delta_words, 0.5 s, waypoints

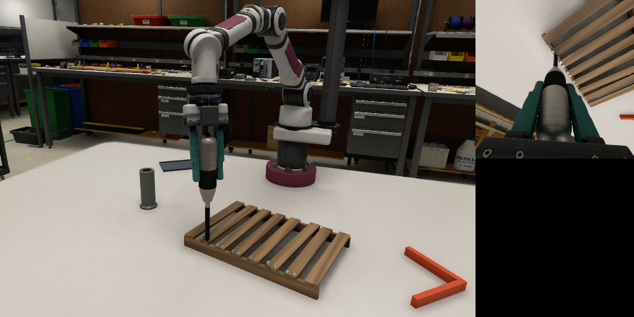R -51 244 645, 6 98 -18, 95 0 32, 36. Camera 428, 1 31 95, 100 -3 0

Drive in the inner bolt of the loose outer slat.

R down 2 tipaway 0 close 10
